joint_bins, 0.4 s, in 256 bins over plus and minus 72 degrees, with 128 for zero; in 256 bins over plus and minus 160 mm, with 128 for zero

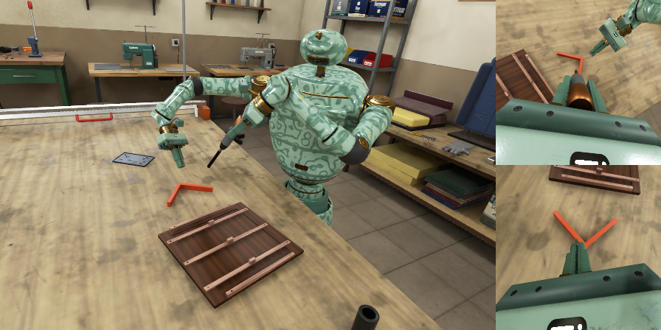R joints 89 80 -87 96 142 -64 110, 530 -366 83, 28 61 -74, 96 -14 25, 2. L joints 91 -1 -53 89 98 -101 42, 527 -154 265, 20 -64 -74, -93 -36 6, 30. Torso joints 202. Base. Camera 1309 275 598, -81 -38 -45, -46 89 8

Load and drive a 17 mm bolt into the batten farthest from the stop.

120 121 132 137 131 152 123 0 128 128 128 128 128 128 128 1 128 128 128 128
